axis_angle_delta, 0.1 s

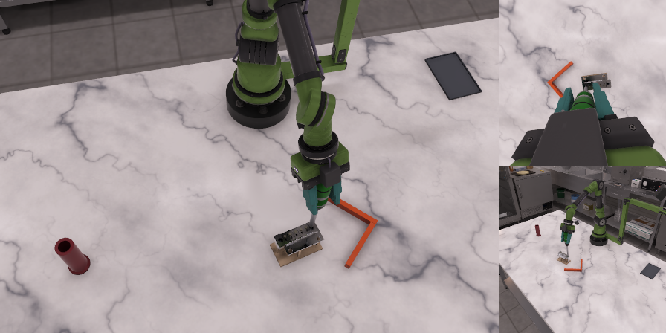R 410 38 207, 33 9 -94, 25 -97 0, 39. Camera 816 -187 1096, -49 10 -86, 20 98 0

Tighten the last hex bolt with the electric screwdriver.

position: 0.0 0.0 -0.4; rotation: 0.49 -0.87 -0.12 0.1; gripper: 0.1
